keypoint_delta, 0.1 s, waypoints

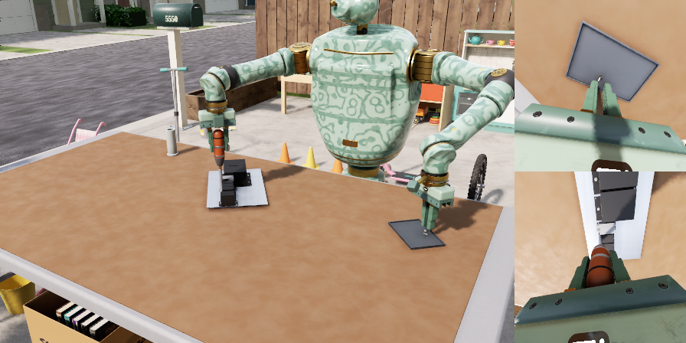R -136 491 1448, 1 100 -2, 98 0 21, 35. L 451 625 1155, 0 100 0, -36 0 93, 11. Base. Camera 662, -1 37 93, 100 3 0

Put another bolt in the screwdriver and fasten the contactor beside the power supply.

R500501499536499508467499494 L500499500 B500500500
